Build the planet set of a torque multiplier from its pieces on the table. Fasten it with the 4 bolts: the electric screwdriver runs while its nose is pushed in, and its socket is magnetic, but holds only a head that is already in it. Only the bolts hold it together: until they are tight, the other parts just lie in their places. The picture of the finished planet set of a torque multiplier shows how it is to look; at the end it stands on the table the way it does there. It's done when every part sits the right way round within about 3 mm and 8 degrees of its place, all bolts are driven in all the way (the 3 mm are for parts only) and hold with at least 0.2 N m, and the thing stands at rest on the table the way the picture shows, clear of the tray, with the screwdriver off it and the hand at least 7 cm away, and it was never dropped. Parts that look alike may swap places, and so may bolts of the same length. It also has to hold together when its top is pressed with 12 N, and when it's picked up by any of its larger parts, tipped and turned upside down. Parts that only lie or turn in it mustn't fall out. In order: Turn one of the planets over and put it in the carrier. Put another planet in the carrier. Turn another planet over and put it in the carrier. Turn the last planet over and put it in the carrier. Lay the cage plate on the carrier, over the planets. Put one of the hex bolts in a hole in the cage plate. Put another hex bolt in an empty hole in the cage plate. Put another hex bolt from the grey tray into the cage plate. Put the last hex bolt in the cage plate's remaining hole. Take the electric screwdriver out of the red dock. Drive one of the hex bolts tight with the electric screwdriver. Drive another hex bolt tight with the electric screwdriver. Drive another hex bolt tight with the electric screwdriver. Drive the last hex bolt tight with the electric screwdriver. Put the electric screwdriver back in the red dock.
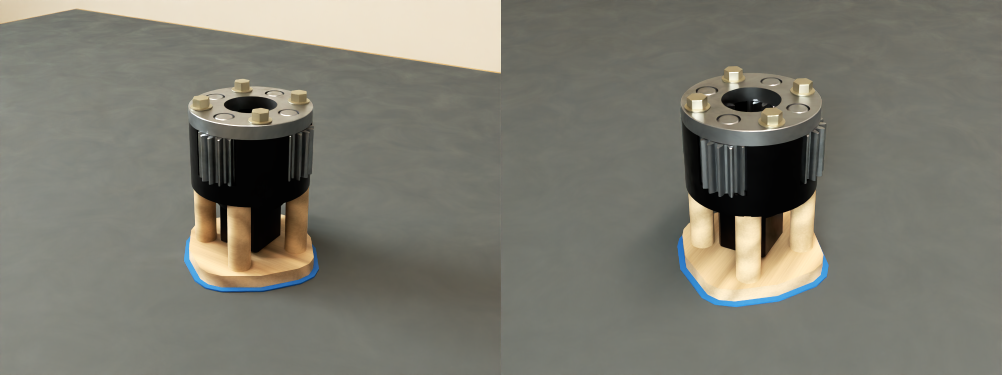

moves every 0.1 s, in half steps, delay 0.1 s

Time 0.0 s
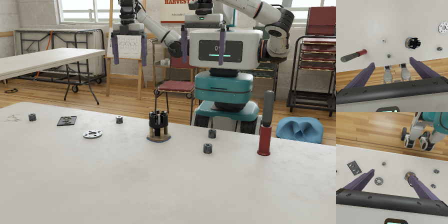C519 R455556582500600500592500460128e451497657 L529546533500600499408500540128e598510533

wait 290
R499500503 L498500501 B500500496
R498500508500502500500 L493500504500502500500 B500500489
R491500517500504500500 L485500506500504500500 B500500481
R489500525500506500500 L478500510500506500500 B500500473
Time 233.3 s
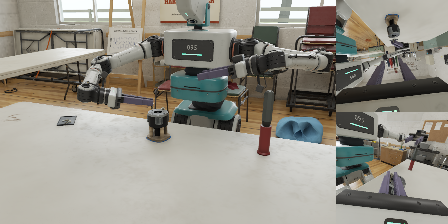C519 R482588545598519511511499401013e417563612 L528557529413526542457500410050e646548545

R500504500496500498500
R500508500
R500510500499500498500
R500508500
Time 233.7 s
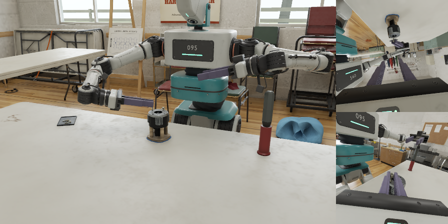C519 R482589545598517511511497401013e417564612 L527557529413526542457500410050e646548545

R500510500
R500512500
R500510500
R500510500
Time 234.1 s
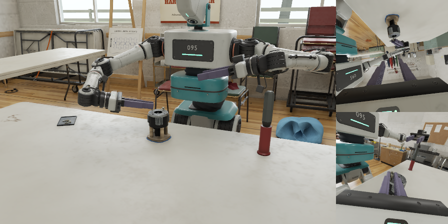C519 R482592546598517511511497401013e418565612 L528557529413526542457500410050e646548545

R500510500
R500508500
hold
hold
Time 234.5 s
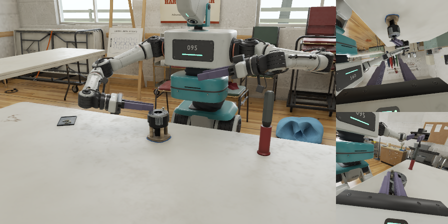C519 R482593545598518510511497401013e418565611 L528557529413526542457500410050e646548545

hold
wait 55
R500500500500500500514
R500500500500500500510
hold
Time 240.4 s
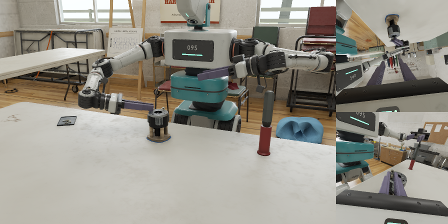C519 R482593545598518511511497401013e418565611 L528557529413526542457500410050e646548545

hold
hold
R497496499
R492490498498500501497
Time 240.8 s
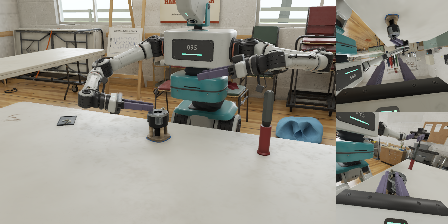C519 R481593545598518511511497401023e418565611 L528557529413526542457500410050e646548545

R479484504497500507500
R464480510496500512500
R447486516494498520500e476460519
R430500524492498529500
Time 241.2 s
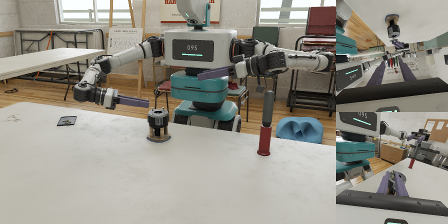C519 R474590547596527510512495401020e415560614 L528557529413526542457500410050e646549545

R420512530490498530500
R416518535490496530500
R412526537491496531500
R408526537490496534500
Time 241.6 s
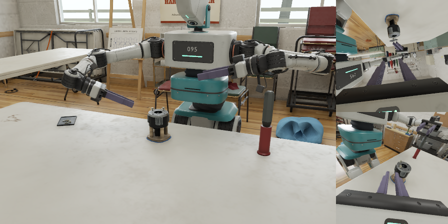C519 R458593554588546509515491402020e411555620 L527556529413526542457500410050e646549545

R406526538490494537500e484466535
R407524540491494536500
R409524539490494534500
R409526539490494534500
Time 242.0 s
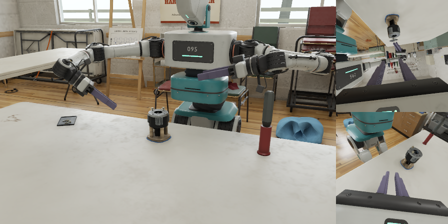C519 R434599563570571507522488403020e407548631 L528557529413526542457500410050e646549545

R409526539491494536500
R412528540491492536500
R412528540493492535500
R409526539494494536500e494484541
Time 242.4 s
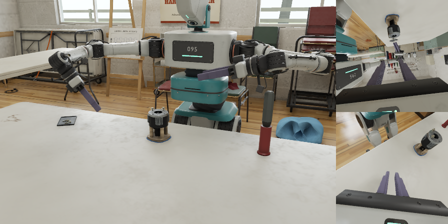C519 R417604571552585505529488405020e405546638 L528557529413526542457500410050e646549545

R410526536493494535500
R411524535494492532500
R416526535495492534500
R424526532496492535500
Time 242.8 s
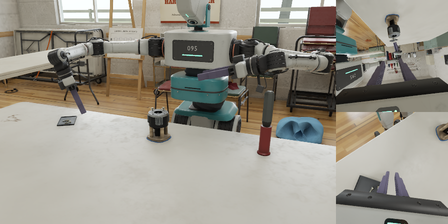C519 R395610580525597502538492408020e404544649 L527557529413526542457500410050e646549545

R438528529496494533500
R453532519495494531500
R471528510497496523500
R489518505497496514500
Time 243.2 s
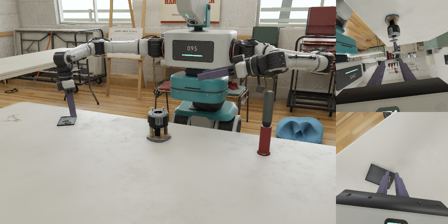C519 R384616584505600500543498410020e404544655 L528557529413526542457500410050e646549545

R497510499498498508500
R500504500
hold
hold
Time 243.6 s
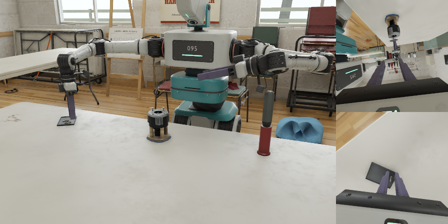C519 R384618585500600499544499410020e404545657 L528557529413526542457500410050e646549545

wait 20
R499504498
R497510499
R496516500500502500500
R497520499
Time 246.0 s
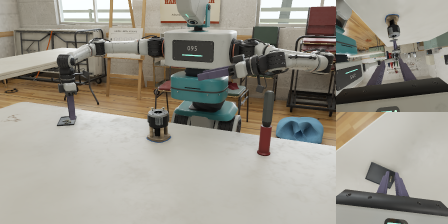C519 R383619584500600499544499410020e404545657 L528557529413526542457500410050e646549545

R499518498
R499512498
R496506498
R493502497
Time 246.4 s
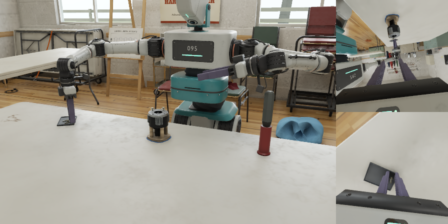C519 R383623584500600499543499410020e404546656 L528557529413526542457500410050e646549545

R493500497
R495500499
hold
R497500499
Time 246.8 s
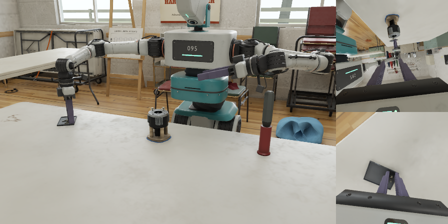C519 R381623584500600499543499410020e404546655 L528557529413526542457500410050e646549545

hold
hold
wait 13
R500500500502500499480
hold
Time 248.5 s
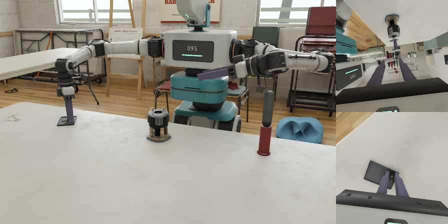C519 R381623584500600499543499410020e404546655 L528557529413526542457500410050e646549545

hold
hold
hold
hold
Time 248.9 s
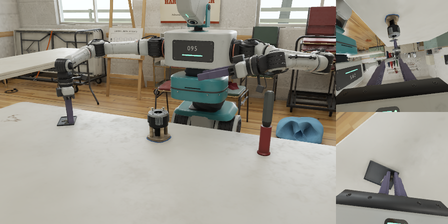C519 R381623584500600500543500410013e404546655 L528557529413526542457500410050e646549545

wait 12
R502496499
R502486499500500496500
R505474497501502490500
R516460492502504485500
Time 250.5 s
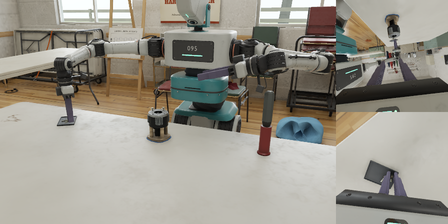C519 R382620583504600500542498409013e404546654 L528557529413526542457500410050e646549545

R535452484503504482500
R552456478504506476500e501484471
R566462474505506474500 Le500500500
R580466466505506474500
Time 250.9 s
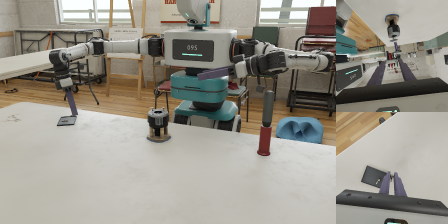C519 R390611580518598502538494408013e404544650 L528556529413526542457500410050e646548545

R588468460505506474500e504496460
R590468459506506471500
R589472462506506471500
R591470461506506471500
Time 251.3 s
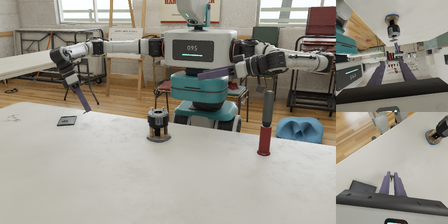C519 R412604570541591505532491406013e405543639 L528557529413526542457500410050e646549545

R591466461506506471500
R591468461506506471500e508500463
R589470465507506473500 Le500502500
R585472467508506474500
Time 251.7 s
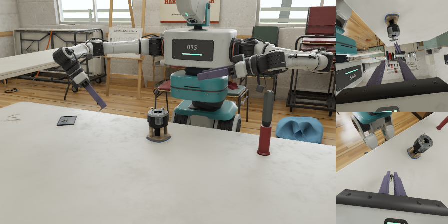C519 R432596562559580507525489404013e407544631 L528557529413526541457500410050e646548545

R582472466507506473500e511508468
R585470462507504473500 Le500498500
R587472461507504473500e514510461
R588472460508504471500
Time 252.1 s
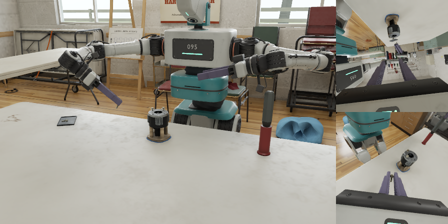C519 R449591555573568509521490403013e409546624 L528557529413526542457500410050e646548546

R587464459507506473500
R591470461507506473500
R593476460508504471500
R595486456508504471500
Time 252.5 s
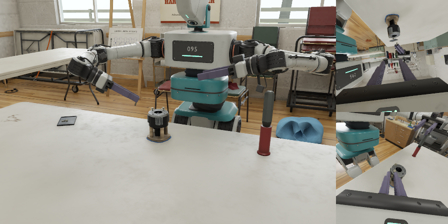C519 R471584545587548510515493401013e414551613 L527556529413526542457500410050e646550545

R592496458509504473500e531528455
R583504463508504474500
R568512470506504475500
R550520479507502477500
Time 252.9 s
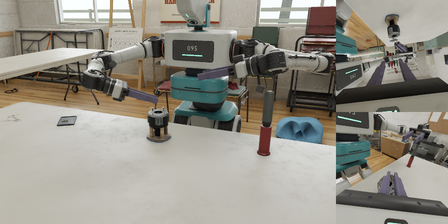C519 R490584537595530511512497401013e421558604 L528557529413526542457500410050e646549545

R532522487506502480500
R514518496505502485500
R502512499
R500506500501500497500
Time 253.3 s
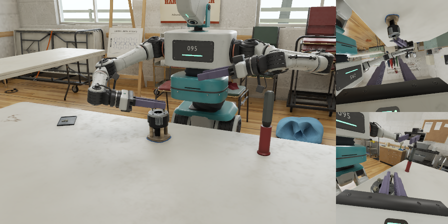C519 R494588535598519511511499401013e424564602 L527557529413526542457500410050e646549545

hold
hold
hold
hold
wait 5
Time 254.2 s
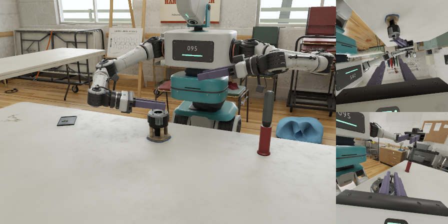C519 R494588535598518511511499401013e425565602 L528557529413526542457500410050e646549545

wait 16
R500502500501500502500
R500504500503500501500
R500506500503500501500
R501510502503500501500
R501512502
